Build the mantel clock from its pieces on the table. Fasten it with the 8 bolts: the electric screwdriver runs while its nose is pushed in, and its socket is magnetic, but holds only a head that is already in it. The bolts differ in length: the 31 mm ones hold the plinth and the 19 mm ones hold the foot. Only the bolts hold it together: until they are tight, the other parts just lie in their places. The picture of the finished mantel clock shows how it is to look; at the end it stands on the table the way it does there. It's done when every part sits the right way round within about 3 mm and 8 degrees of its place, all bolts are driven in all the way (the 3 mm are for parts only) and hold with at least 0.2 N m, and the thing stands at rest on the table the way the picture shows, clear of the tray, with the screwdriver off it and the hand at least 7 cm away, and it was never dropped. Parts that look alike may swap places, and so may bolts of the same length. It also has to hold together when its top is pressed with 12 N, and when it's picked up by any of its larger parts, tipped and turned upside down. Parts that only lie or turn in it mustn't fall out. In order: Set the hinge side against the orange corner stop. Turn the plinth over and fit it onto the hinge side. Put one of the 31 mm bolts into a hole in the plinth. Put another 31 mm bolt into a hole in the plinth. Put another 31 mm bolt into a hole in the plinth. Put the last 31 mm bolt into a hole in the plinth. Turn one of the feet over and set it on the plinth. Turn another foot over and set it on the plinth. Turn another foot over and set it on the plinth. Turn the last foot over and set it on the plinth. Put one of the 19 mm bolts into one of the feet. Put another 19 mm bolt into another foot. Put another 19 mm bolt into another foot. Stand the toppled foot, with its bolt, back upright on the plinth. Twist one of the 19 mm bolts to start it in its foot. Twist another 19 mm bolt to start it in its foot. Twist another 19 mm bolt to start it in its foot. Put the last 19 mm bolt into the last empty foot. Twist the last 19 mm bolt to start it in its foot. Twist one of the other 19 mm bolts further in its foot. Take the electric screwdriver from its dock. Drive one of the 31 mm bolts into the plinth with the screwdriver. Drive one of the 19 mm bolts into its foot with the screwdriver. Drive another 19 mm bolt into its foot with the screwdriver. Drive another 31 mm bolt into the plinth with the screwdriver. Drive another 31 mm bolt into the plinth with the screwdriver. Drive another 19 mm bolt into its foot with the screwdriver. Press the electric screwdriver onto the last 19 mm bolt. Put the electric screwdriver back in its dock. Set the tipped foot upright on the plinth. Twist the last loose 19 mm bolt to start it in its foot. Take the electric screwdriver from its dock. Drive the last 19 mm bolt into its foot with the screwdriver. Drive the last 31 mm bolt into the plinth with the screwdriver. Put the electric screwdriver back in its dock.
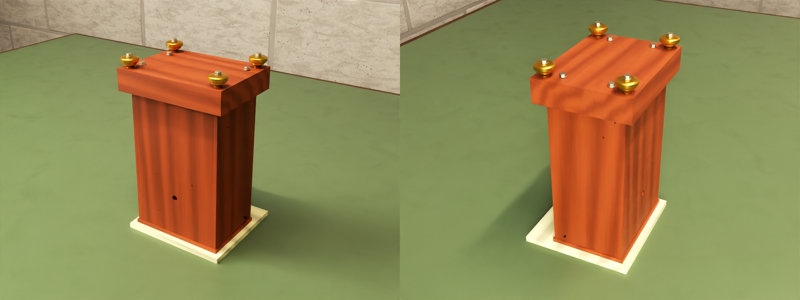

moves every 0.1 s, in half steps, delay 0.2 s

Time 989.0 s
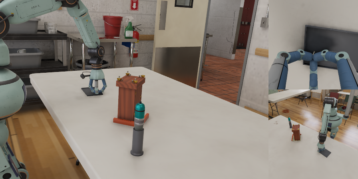C516 R454621619505600495496505600003t500489633i506504633m491506633e418487585

hold
Rt500505497i496497496m506495496
hold
Rt500506497i495497496m506494495
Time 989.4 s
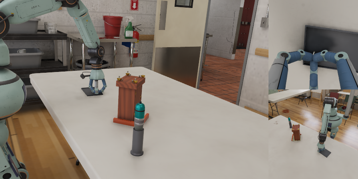C516 R454621619505600495496505600002t500491633i506504632m492506633e418487585

hold
hold
R499500498499500503500
R492492497499500507500
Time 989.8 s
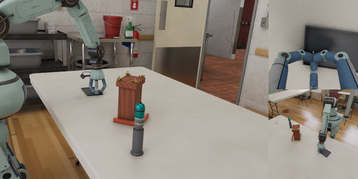C516 R454620619505600495496505600000t500491633i506504632m493506632e418487585

R483488496500500511500t500505496
R476492495500500515500
R472500495499500518500
R481508497499500513500
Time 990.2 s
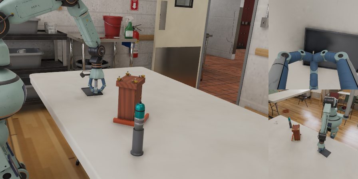C516 R452619619499600495496505600000t500491633i506504632m493506632e418486584

R493514499t500504498i496497497m504496497
Rt500501499i499499499m501498499
Rt500499500i501501500m499501500
Rt500497500i503502500m497502500
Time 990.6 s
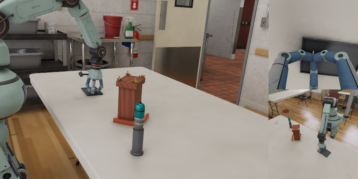C516 R448620618492599494495505600000t500491633i506504632m493506632e419488584

Rt500497500
hold
hold
R501500502
